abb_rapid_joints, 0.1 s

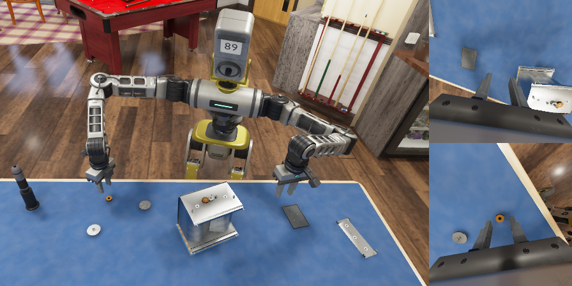R joints 105 73 -124 98 -88 71 -55, 407 -411 833, 0 1 -100, -98 21 1, 37. L joints 93 55 -73 102 -84 109 -104, 432 268 1022, 0 0 -100, 47 -88 0, 37. Torso joints 369. Base. Camera 1137 60 1759, -77 -6 -63, -16 98 11
T_ROB_R: MoveAbsJ [104.9,73.4,-123.5,98.3,-87.8,70.5,-54.8], vmax, fine, tool0;
T_ROB_R: g_MoveTo 36.9;
T_ROB_L: MoveAbsJ [92.8,55.4,-73.0,101.9,-84.2,108.6,-104.3], vmax, fine, tool0;
T_ROB_L: g_MoveTo 36.7;
Set_torso [368.7];
Set_base [0.0,0.0,0.0];

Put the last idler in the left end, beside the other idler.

T_ROB_R: MoveAbsJ [101.3,74.2,-124.4,94.9,-88.7,66.3,-55.5], vmax, fine, tool0;
